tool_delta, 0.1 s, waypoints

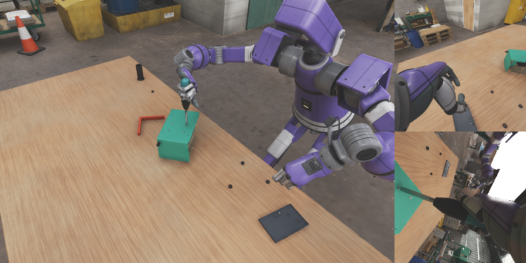R -76 565 847, -54 34 -77, 82 0 -57, 0, tips 65 96 78, 21 36 85, 5 31 77, -12 23 56. L 255 587 489, -9 90 42, 91 -9 41, 13, tips 17 -27 106, 18 -66 108, 7 -44 74, -10 -40 66. Base. Camera 845, 0 65 76, 100 0 0

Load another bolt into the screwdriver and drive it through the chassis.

R500500500500501500500t499499501i500500491m500502492r500505495 L500500500500500500499t500500500i500500500m500500499r500500500 B500500500
